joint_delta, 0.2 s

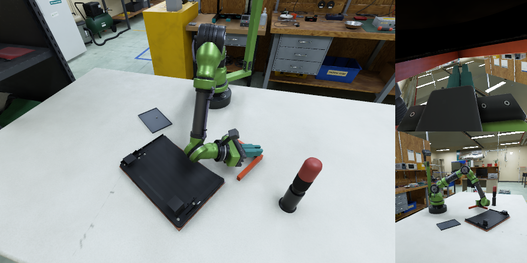R joints 35 55 -5 97 30 108 -11, 395 -75 48, 25 93 -28, -97 26 0, 6. Camera 678 -441 542, -65 33 -69, 47 88 -2

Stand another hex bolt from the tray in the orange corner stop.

R497511498500511489499498
